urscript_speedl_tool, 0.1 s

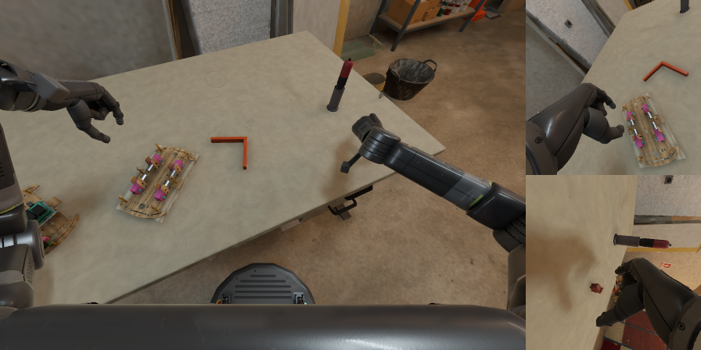R 365 523 473, 70 64 31, -41 0 91, 67, tips 15 -9 124, 15 103 125, 6 44 75, -10 40 66, -21 39 60. L -329 327 321, 0 100 0, -17 0 -98, 23, tips 15 -21 124, 16 -74 126, 6 -44 74, -10 -41 66, -21 -39 60. Base. Head 0 55. Camera 584, 0 85 52, 100 0 0

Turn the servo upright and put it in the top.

speedl(in_tool([-0.032, 0.001, 0.033, -0.02, 1.18, 0.05]), a=5) # right
rq_move(105) # right
set_thumb([0.001, 0.030, 0.005]) # right
set_index([0.000, -0.033, 0.005]) # right
set_middle([0.000, 0.000, 0.000]) # right
set_ring([0.000, 0.000, 0.000]) # right
set_little([0.000, 0.000, 0.000]) # right
speedl(in_tool([0.000, 0.000, 0.000, 0.00, 0.00, 0.00]), a=5) # left
rq_move(193) # left
set_thumb([0.000, 0.000, 0.000]) # left
set_index([0.000, 0.000, 0.000]) # left
set_middle([0.000, 0.000, 0.000]) # left
set_ring([0.000, 0.000, 0.000]) # left
set_little([0.000, 0.000, 0.000]) # left
set_base([0.000, 0.000, 0.00])
set_head([0.00, 0.00])
